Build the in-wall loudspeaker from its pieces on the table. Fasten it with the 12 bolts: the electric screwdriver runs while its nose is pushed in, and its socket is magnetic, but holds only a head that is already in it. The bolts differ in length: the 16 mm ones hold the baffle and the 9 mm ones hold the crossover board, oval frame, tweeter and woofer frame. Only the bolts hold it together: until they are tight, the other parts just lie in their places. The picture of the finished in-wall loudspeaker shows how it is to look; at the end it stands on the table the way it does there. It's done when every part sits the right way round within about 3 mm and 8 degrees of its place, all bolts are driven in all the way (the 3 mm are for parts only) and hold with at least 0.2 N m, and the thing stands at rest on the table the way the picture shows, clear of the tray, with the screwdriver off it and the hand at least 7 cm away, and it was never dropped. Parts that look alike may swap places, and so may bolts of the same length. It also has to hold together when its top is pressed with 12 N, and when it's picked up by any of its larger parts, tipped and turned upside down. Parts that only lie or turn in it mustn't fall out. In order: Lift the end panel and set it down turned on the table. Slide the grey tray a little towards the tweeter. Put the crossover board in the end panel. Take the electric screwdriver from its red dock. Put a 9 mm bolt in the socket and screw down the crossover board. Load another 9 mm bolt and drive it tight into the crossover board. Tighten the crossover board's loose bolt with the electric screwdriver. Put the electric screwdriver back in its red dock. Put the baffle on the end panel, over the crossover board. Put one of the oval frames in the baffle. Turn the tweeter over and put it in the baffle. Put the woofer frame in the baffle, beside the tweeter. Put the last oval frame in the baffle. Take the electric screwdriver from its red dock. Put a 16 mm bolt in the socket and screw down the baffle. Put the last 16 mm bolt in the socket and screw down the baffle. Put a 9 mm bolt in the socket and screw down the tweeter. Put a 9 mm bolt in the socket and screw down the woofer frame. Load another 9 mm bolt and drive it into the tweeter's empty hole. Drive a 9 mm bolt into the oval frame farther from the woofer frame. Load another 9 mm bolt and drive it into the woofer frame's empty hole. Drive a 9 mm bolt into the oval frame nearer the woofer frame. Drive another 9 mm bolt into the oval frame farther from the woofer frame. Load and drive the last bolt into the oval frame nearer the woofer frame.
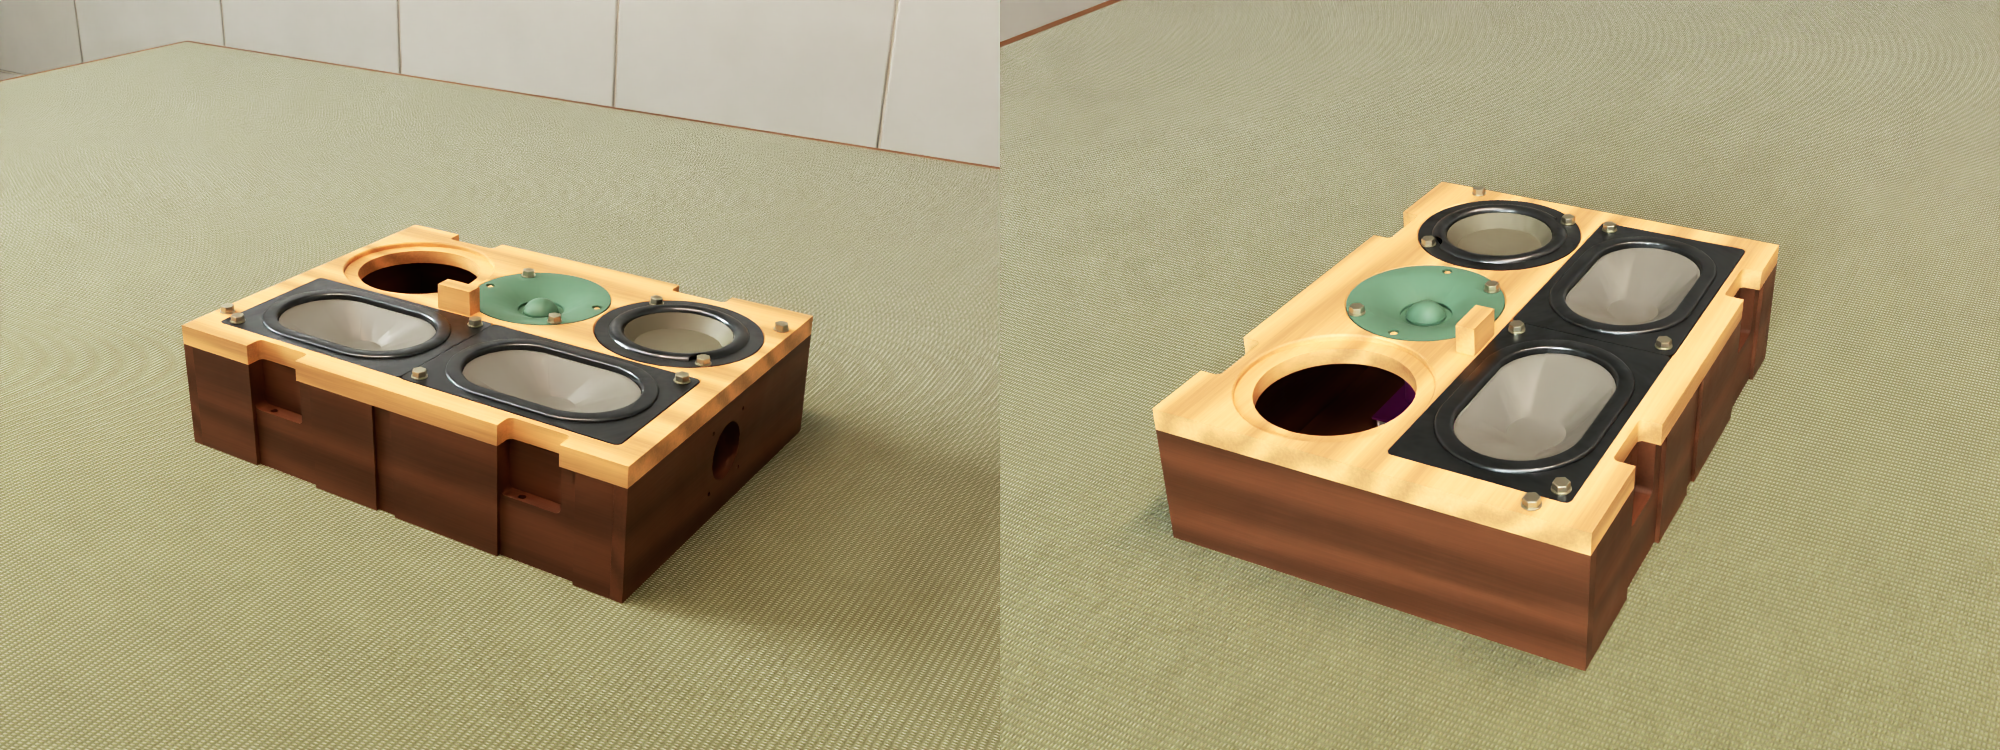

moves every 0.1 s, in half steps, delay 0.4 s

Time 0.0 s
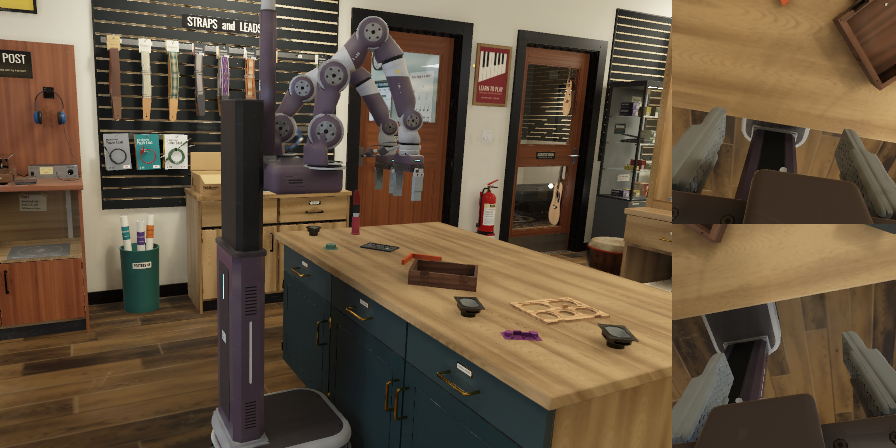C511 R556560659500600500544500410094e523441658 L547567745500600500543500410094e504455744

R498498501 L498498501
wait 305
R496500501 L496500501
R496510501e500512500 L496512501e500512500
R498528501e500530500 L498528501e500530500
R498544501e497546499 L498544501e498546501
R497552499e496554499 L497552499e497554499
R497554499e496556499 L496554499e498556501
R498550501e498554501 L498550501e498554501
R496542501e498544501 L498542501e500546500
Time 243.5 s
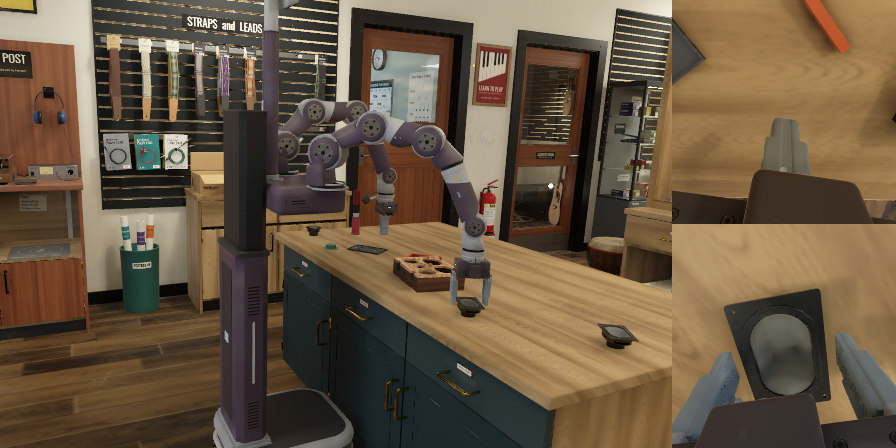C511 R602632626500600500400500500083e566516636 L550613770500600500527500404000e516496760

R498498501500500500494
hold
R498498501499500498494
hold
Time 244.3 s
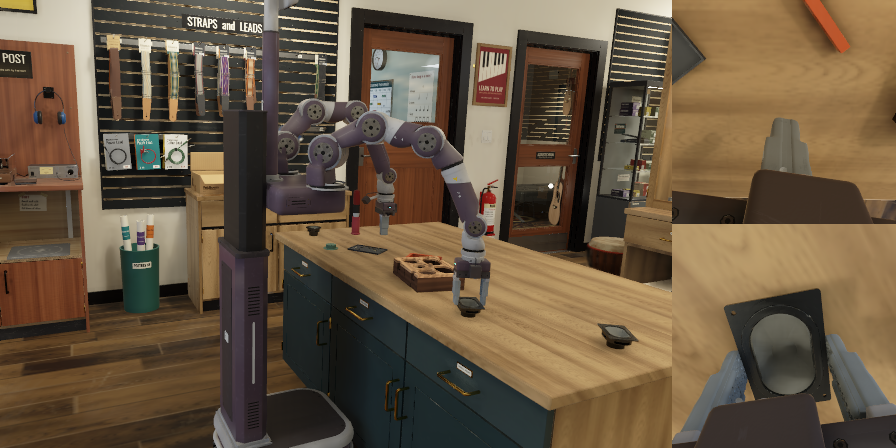C511 R602632626500600500400500500068e566516636 L550613770500600500527500404000e516496760

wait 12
L498498501500500500540
R496486501 L502498489501504497540
R497468503 L509500470502510493540
R496450518500496500500 L514500449502516489540
R495442542500490500500 L517500433501520485540
R495442565500484500500 L524500422502522476522
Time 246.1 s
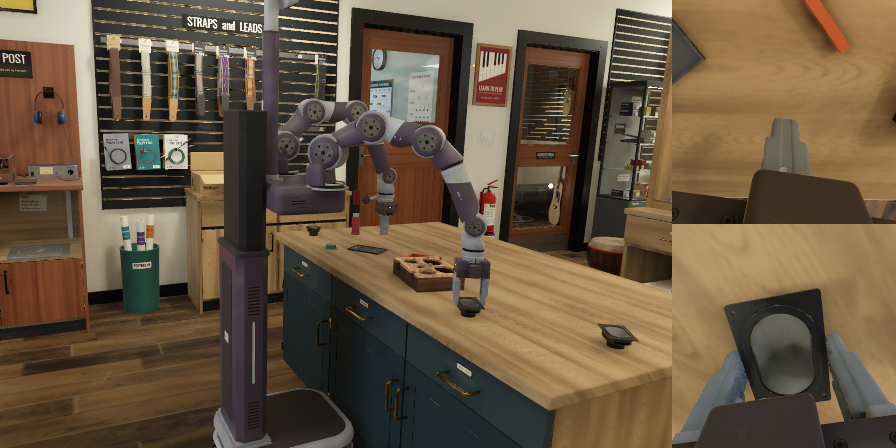C511 R602632626500600499400500500068e566516636 L550613770500600500527500404003e516496760

R494442582501480502500 L532500415504524463500
R492444589501478502500 L533500417505524454500
R493442591502478499500 L531498424503522448500
R493440591502478499500 L530496426500518445500
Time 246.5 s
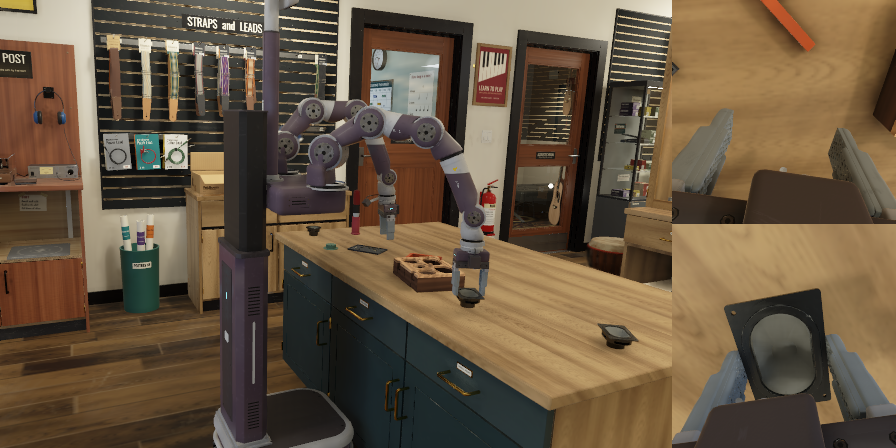C511 R601624630500600499400500496068e564508639 L553614760507600502517500402083e516495754

R495438590500476500500 L527494425497518442500
R493440591501476502500 L527492430495518442500
R494440593501476502500 L527490430493520443500
R492440594500476500500 L528490427493518443500
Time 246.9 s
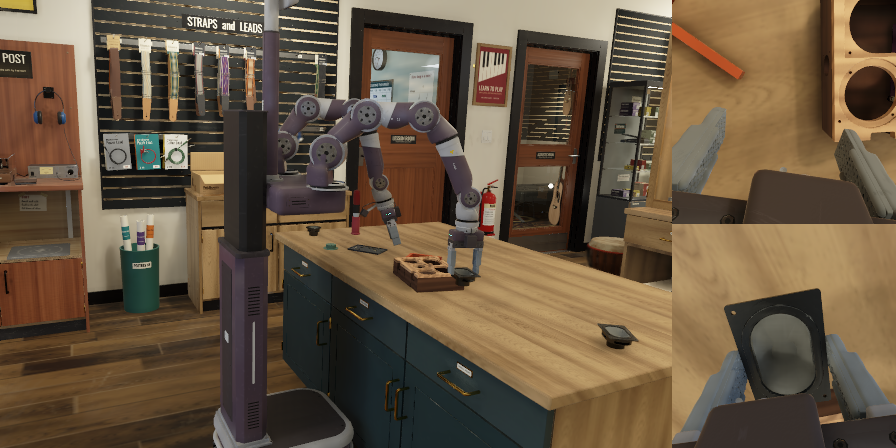C511 R600613647500600499402500481068e562497651 L560614744536593501501501400094e514495743

R494440593500476500500 L524488428491518444500e509576463
R493440591502476499500 L522488429489516444500
R493440591503478501500 L520488430488516445500
R494448580501482502500 L517488437488514451500
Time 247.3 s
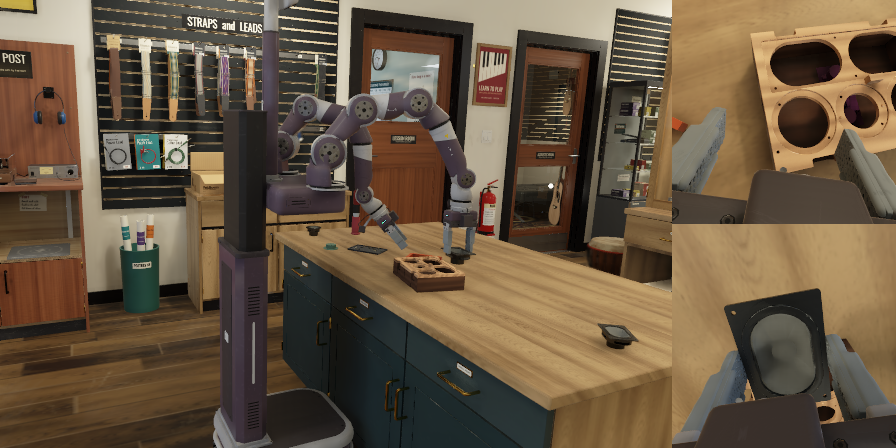C511 R599601666500600499406500465068e558488663 L567613728569572492488501401094e513503735

R495456567500484500500 L510492448490512459500
R494468551502488499500 L508492461491510467500
R496474537502492499500 L504492473494508477500
R497484522500494500500 L501494485495504485500
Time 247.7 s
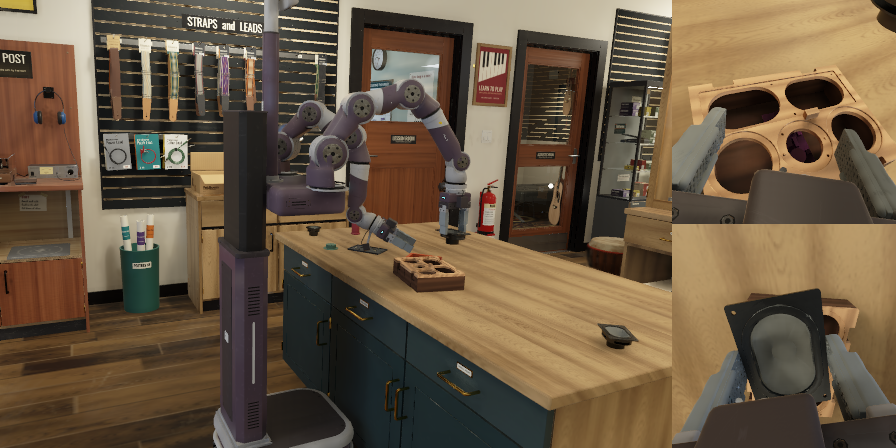C511 R598590684500600499413500450068e552481673 L572611713589540479477500403094e514519727

hold
L498498501
hold
hold
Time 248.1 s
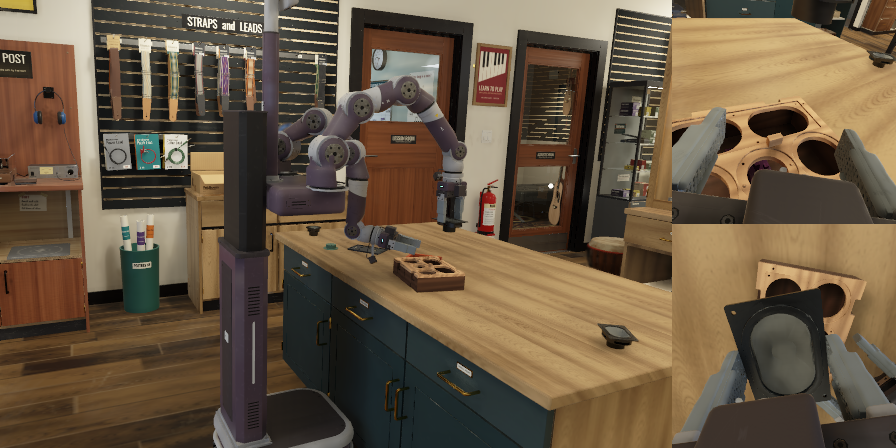C511 R598583695500600500418500442068e549479678 L574610704594517471470501405094e513531723

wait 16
R494502508500504500500 L496500508502498506500
R492514520500508500500 L492500520505496515500
R489528531500512500500 L488502534507494525500
R486538541502514499500 L486504547509492533500
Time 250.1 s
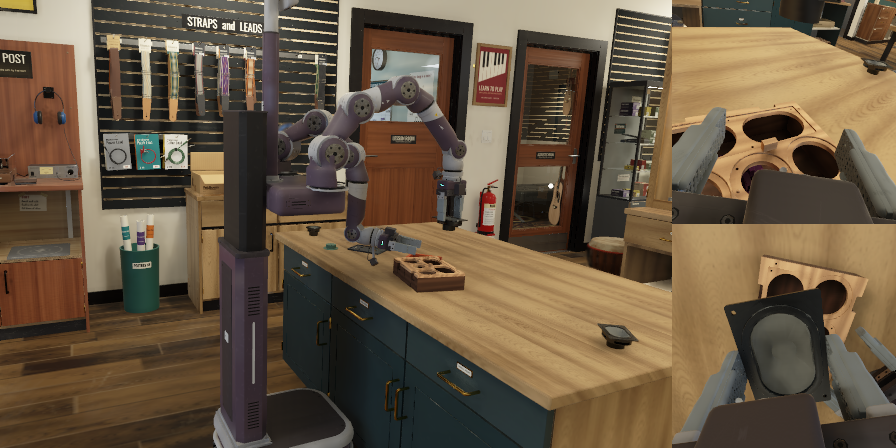C511 R598583696500600499419500441068e549479678 L575610703594514470470500405094e513533723

R481548551502520499500 L481508557510488541500
R480558560499524498500 L476508565510486549500
R478564565499526498500 L472508573510484554500
R476566567500526500500 L471506575511482556500
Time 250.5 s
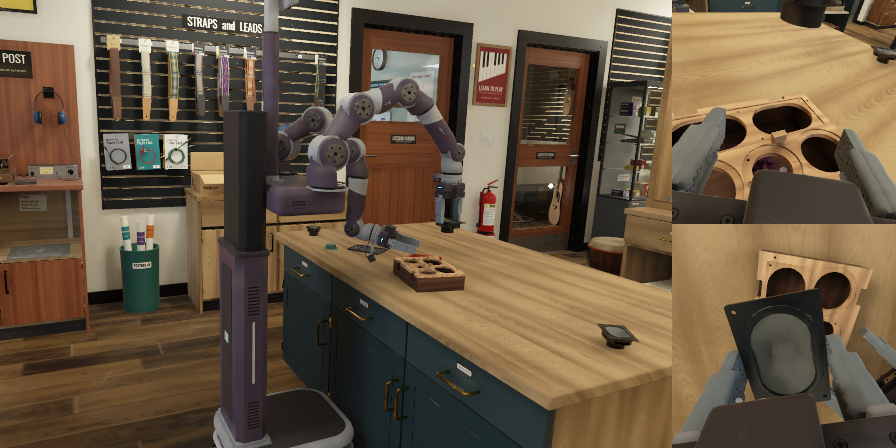C511 R597586700500600499416499446068e550481681 L574610707593524473472500404094e514527725

R481566561502524499500 L470506574509482556500
R484568552502522499500 L470506572507482557500
R487564536502516499500 L470504572504482556500
R491558518 L470502572502482556500
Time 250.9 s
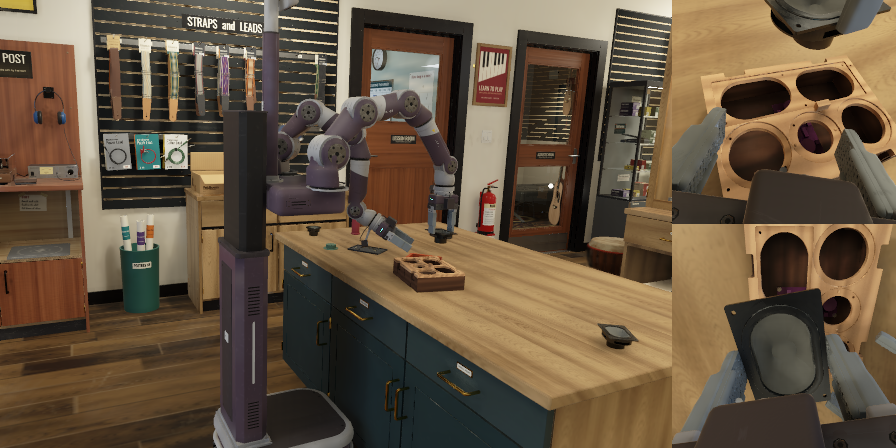C511 R594599711500600499408499460068e552490689 L570612720582555484481500402094e514512731

R496546506501502497500 L467502570500480557500
R498532501 L465500571500480557500e531478540
R497516499 L463498576498478551500
R500504500 L463498589496476544500
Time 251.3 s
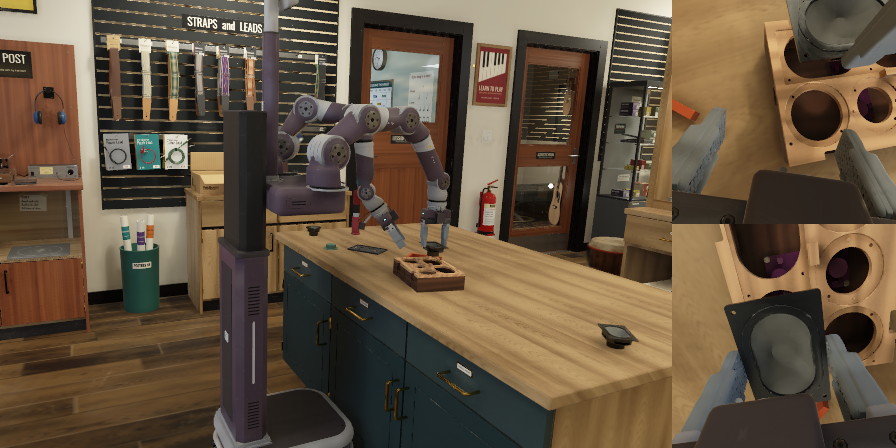C511 R591614722499600499403499474068e554503697 L564614736556583496494500400094e514498739

L465498588495474534500
R498494501 L470496578497476522500
L476496561499482515500
L483498544499488511500
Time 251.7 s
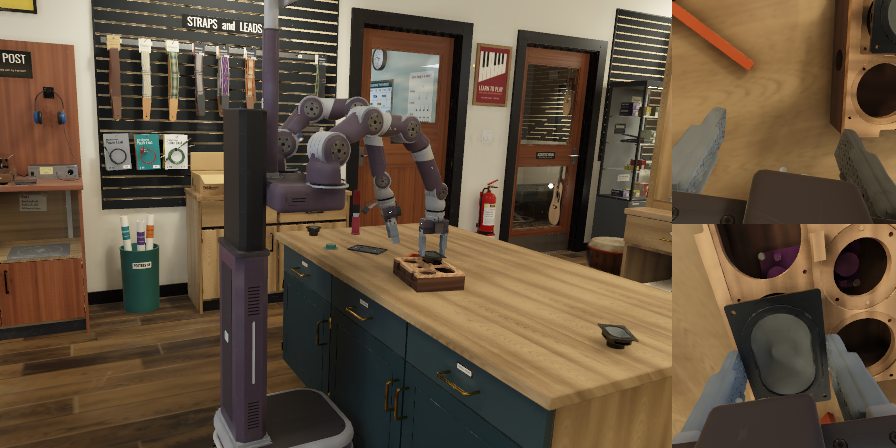C511 R590621723500600499403500475068e555508699 L558614749525597502506500400094e518493747

L490498527500492506500
hold
hold
hold
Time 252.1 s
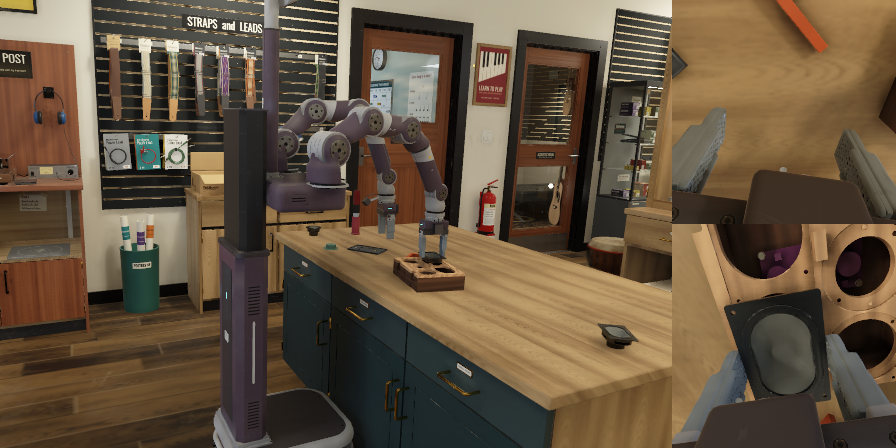C511 R590622723500600500403500475068e555509699 L551613767503600500524500403094e518494758

hold
hold
hold
hold
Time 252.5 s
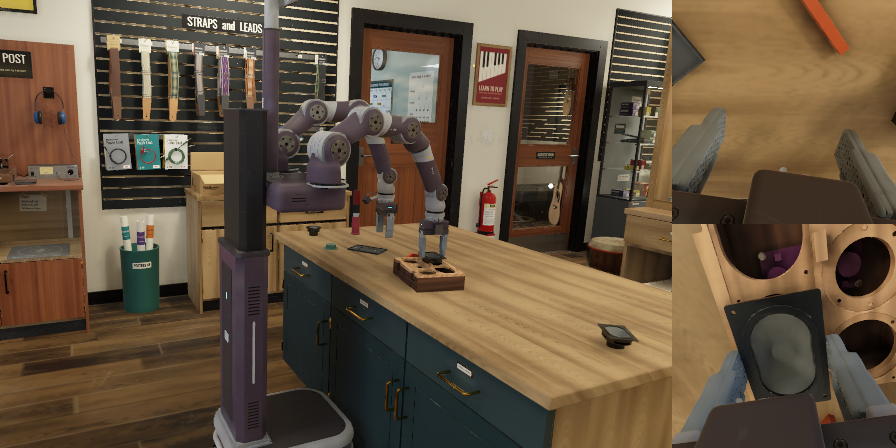C511 R590622723500600500403500475068e555509699 L550613770500600500527500404094e518495761

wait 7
R499500498
R499504498
R499506498
R499504498
hold
R497498499
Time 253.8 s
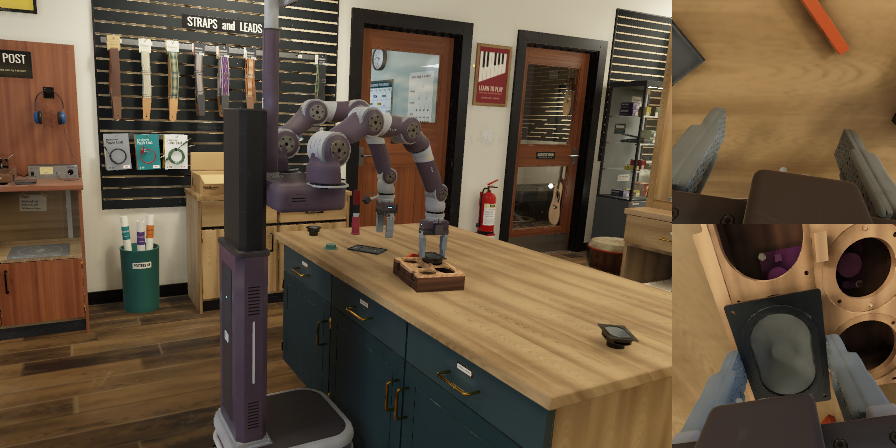C511 R590622723500600500403500475068e555509699 L550613770500600500527500404094e518495761

hold
hold
hold
hold
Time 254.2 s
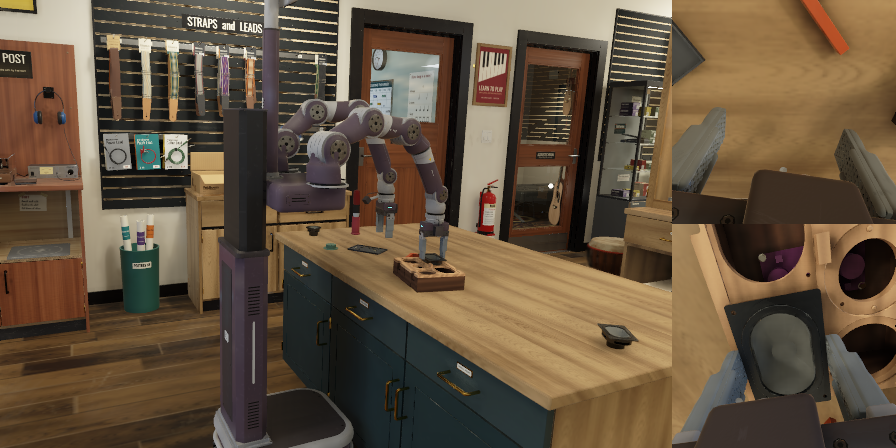C511 R591623723500600500403500475068e556510699 L550613770500600500527500404094e518495761

hold
hold
hold
R497498497
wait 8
R500498500
hold
hold
hold
hold
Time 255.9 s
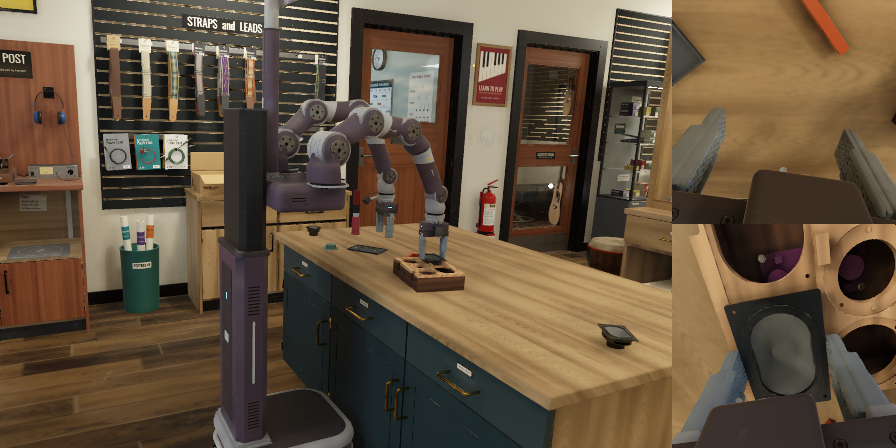C511 R590624723500600500403500475068e555510699 L550613770500600500527500404094e518495761

hold
hold
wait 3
R497502499
R497506499
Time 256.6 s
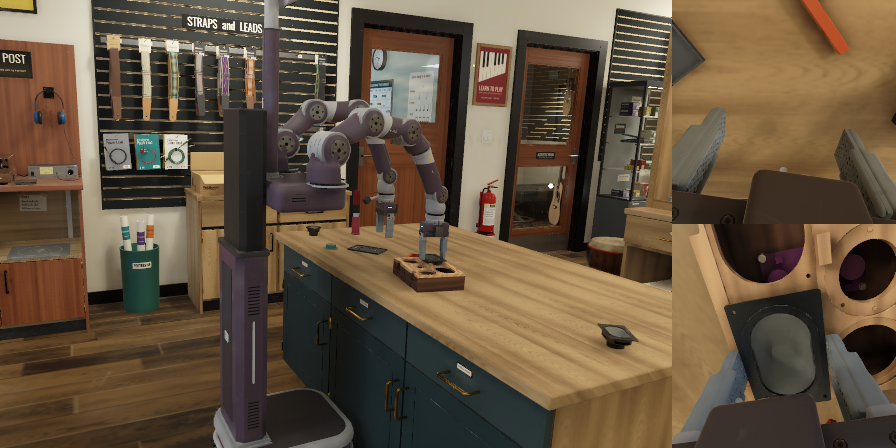C511 R591624723500600500403500475068e556511699 L550613770500600500527500404094e518495761

R497506499
R497504499
hold
hold
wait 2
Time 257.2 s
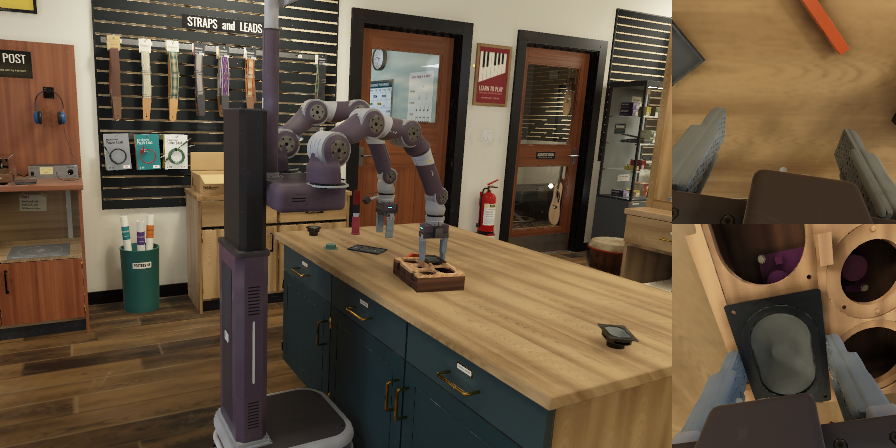C511 R591625723500600500403500475068e556512699 L550613770500600500527500404094e518495761

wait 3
R497498499498500501514
R497498499498500501504
hold
R500498500500500500494
hold
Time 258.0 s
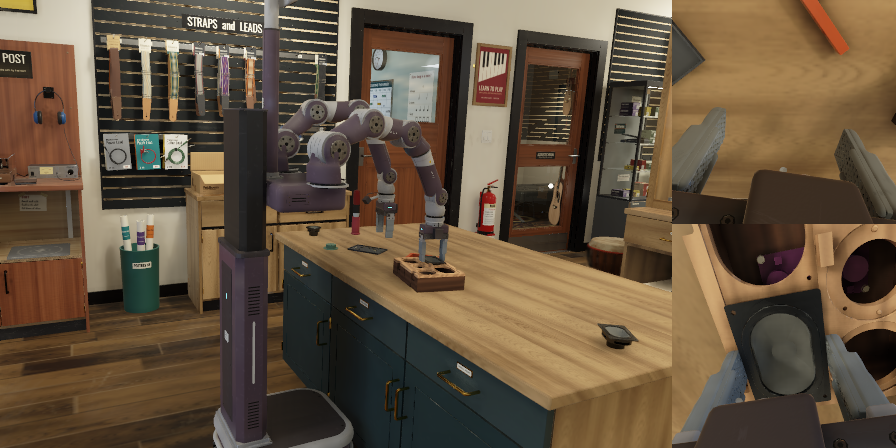C511 R591626723500600500403500475068e556512699 L550613770500600500527500404094e518495761

R497498499500500500497
R497498499
hold
hold
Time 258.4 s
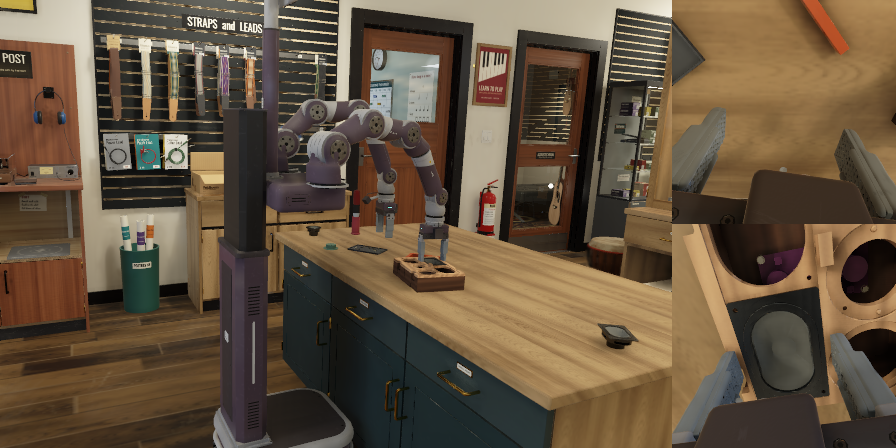C511 R591626723500600499403499475076e556513700 L550613770500600500527500404094e518495761

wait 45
R497492499 L493500504500498500497
R497476499 L478502516500494500500
R498460501 L462504532500490500500
R498452501 L450506545500486500500
R500452500 L439510557500480500500
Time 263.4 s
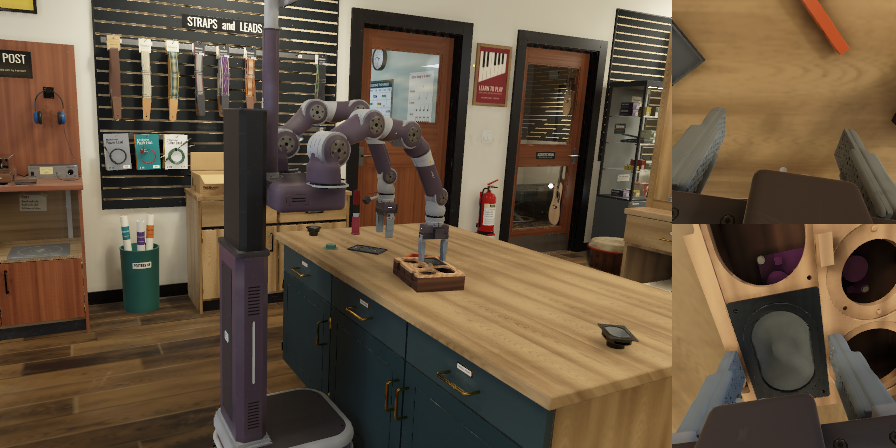C511 R591626723500600499403499475073e556513700 L550613770500600500527500404094e518495761

R499460498 L427512565500476500497
R497472499500500500500 L421512571500472500500
L417512573500470500497
L418512575503468501500
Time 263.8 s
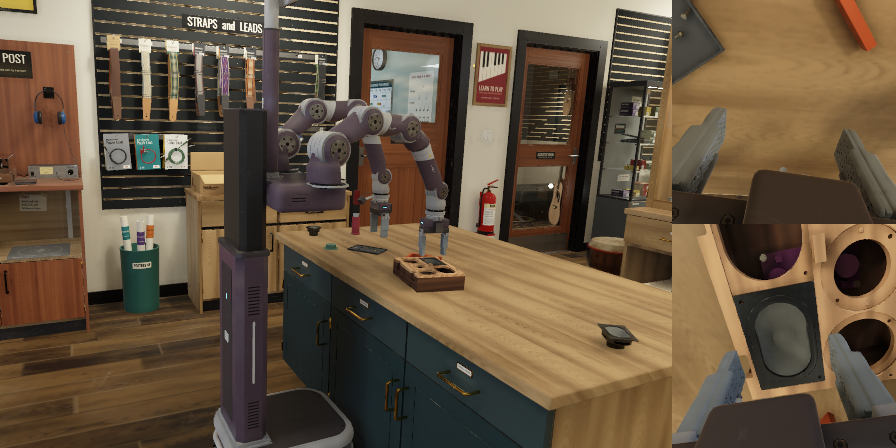C511 R591619723500600499403500475073e555507699 L544615776500600500534500406091e515494766

L418512575503468501497
L419512572503468501500
L419514572503468501497
R499498498 L418514570501468502500
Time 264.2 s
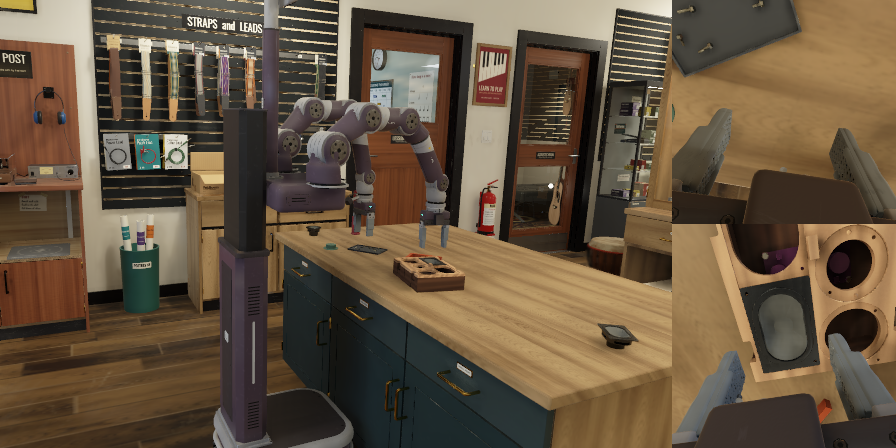C511 R590613723500600499403500475073e554502698 L528618791500600499551499414085e508495778

L420516570500468500497
L434524561502474499500
L456542538503482501497
L477548519
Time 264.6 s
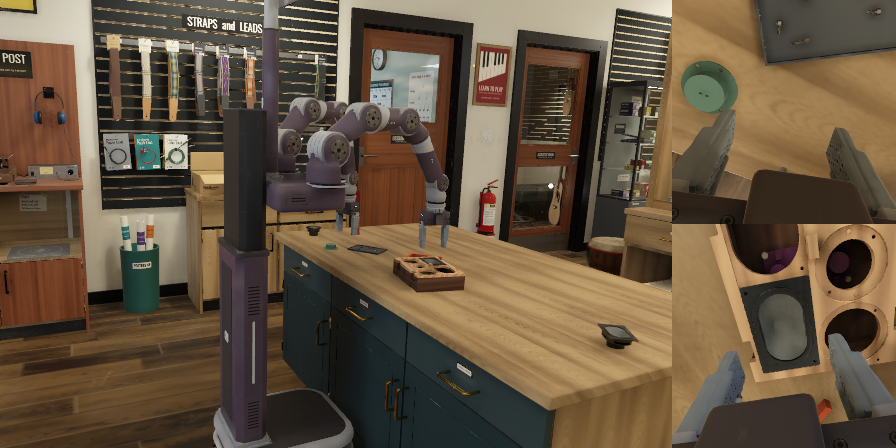C511 R590614723500600499403500475073e554502698 L512621807500600500570500428079e497496791

L491542505501496502497
L498526501
L499510498502500499497
hold
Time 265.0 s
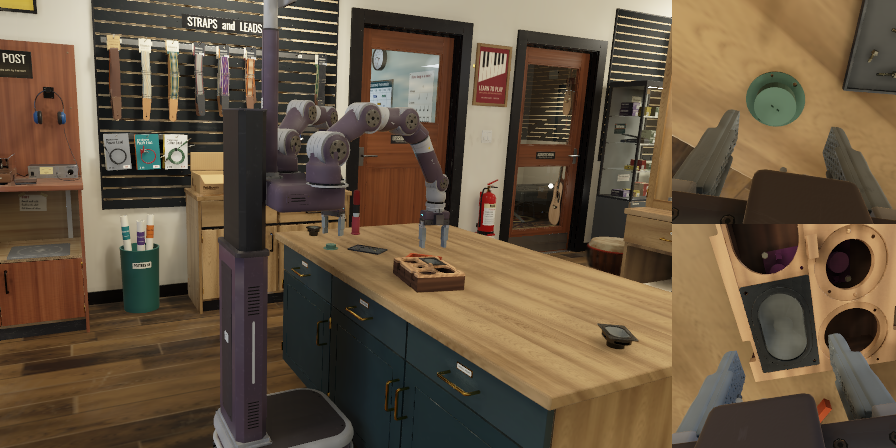C511 R590613723500600499403500475073e554502698 L499627819501600499582499442073e488502801

L499498498502500499497
L499498498
hold
hold
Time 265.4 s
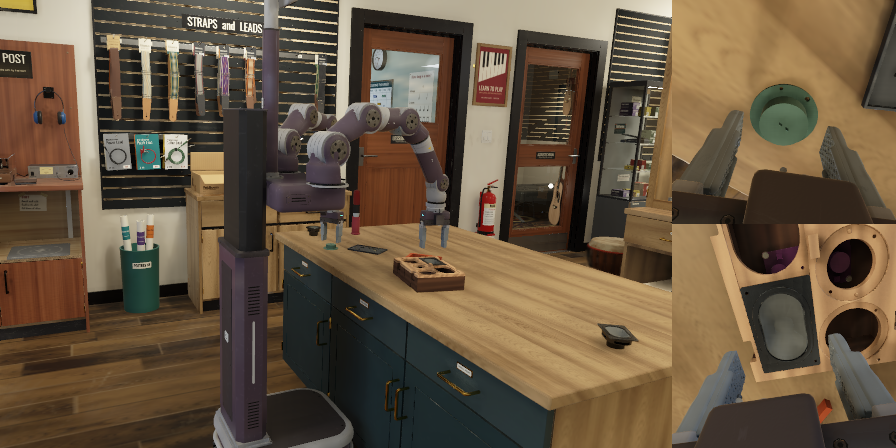C511 R591614723500600499403500475073e554502698 L498633820500600500583500444067e488508803

hold
hold
L499498498500500500503
hold
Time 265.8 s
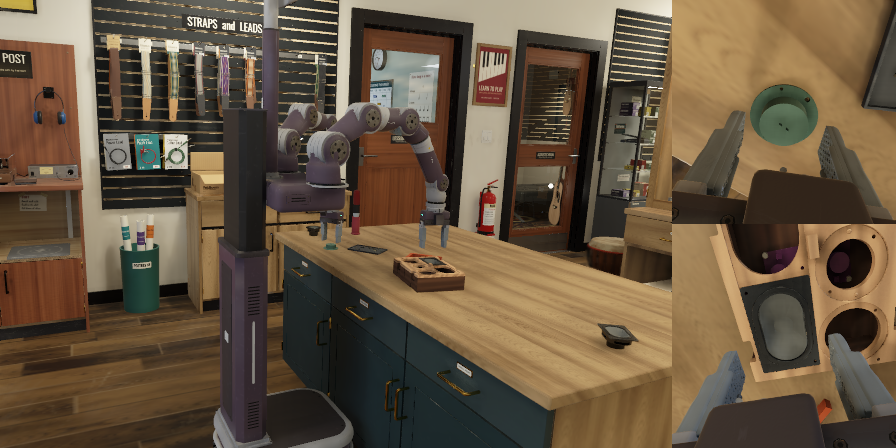C511 R591613723500600499403500475073e554502698 L498633820500600500583500444064e488508803

L499498498500500500497
hold
L499500496
L499504496
L499508498
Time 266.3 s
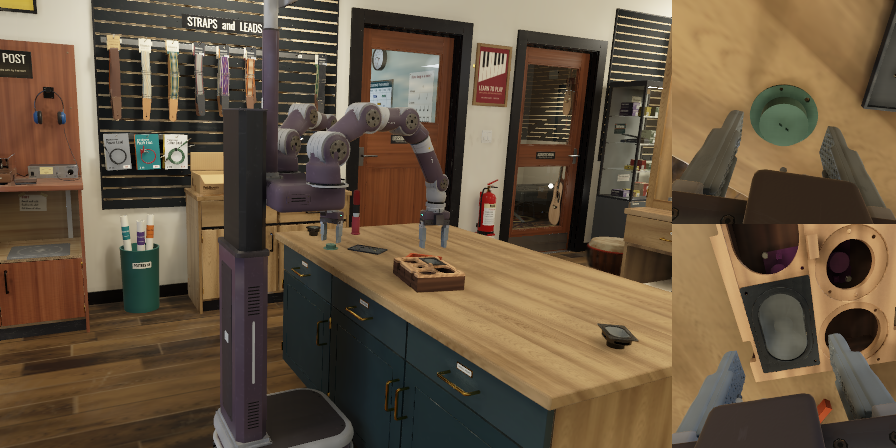C511 R591613723500600499403500475073e554502698 L498633820500600500583500444066e488508803

L499510498
L499510498500500500503
L499508498
L499508498500500500495
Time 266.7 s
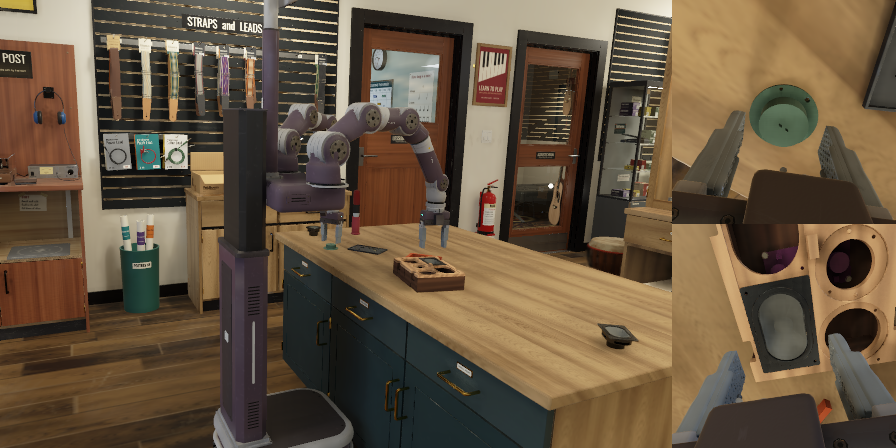C511 R591613723500600499403500475073e554502698 L498634820500600500583500444064e488509803

L499508498
L499510498
L499506498
hold
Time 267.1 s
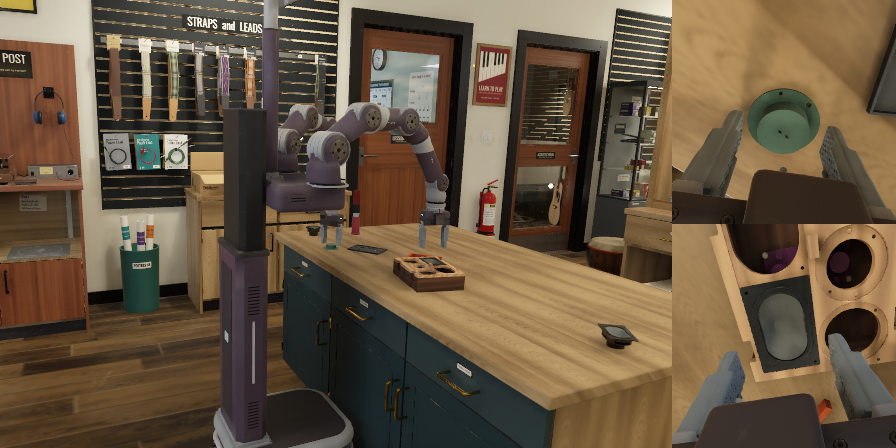C511 R591613723500600499403500475073e554502698 L498637820500600500583500444067e488511804

L499498498500500500460
L499498498500500500460
L499498498500500500460
L499498498502500499490
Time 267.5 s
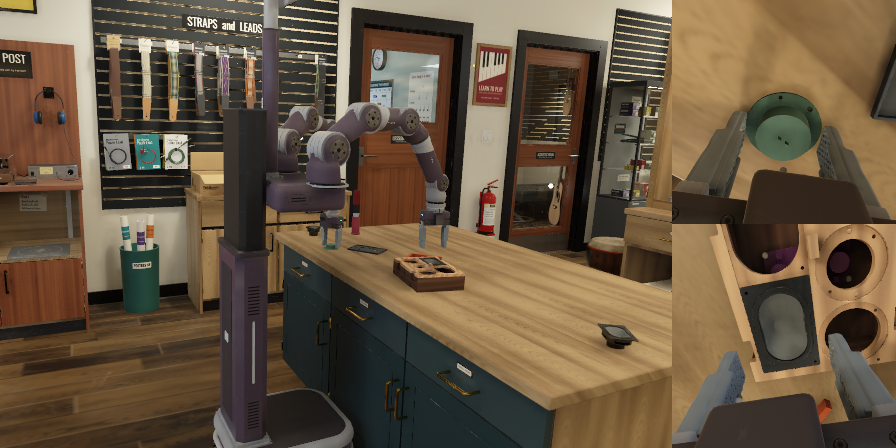C511 R591613723500600499403500475073e554502698 L498639820500600500583500443062e488514804

L499498498502500499490
L499498498500500500490
hold
hold
hold
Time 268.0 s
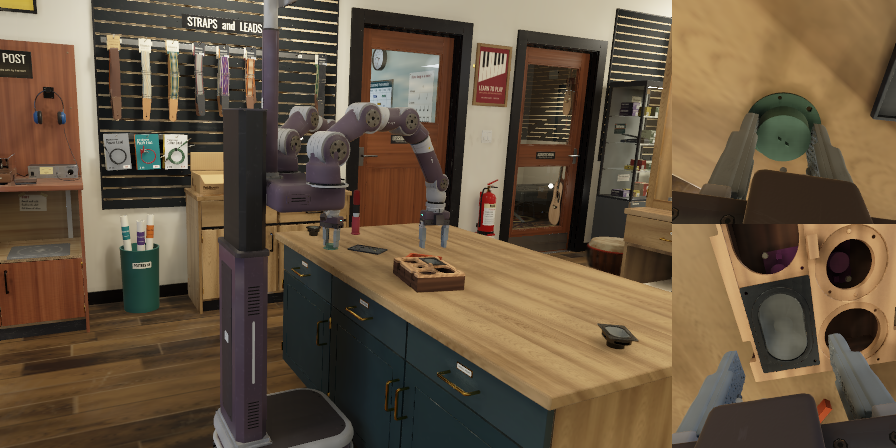C511 R590613723500600499403500475073e554502698 L498638820500600500582500443043e488513804

hold
hold
hold
hold
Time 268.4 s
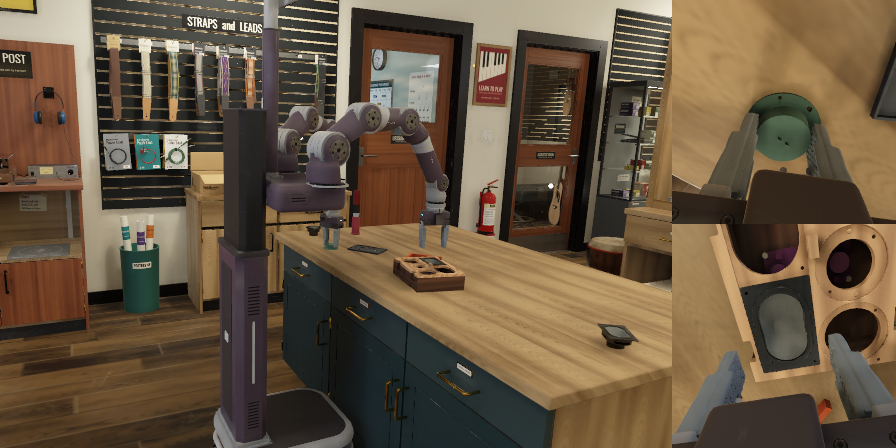C511 R591613723500600499403500475073e554502698 L498638820500600500582500443043e488514804

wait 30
R502498495501498497507 L499492498
R507496485506492492500 L501474497502502499500
R516494471509484484500 L509464495506508498500
R522492459511478477500 L526466489511520494500
R529492450513472470500 L545474483516534492500
R535492442511468464500 L557482482521542488500e535484473
R534490438508464461500 L564486478523548486500
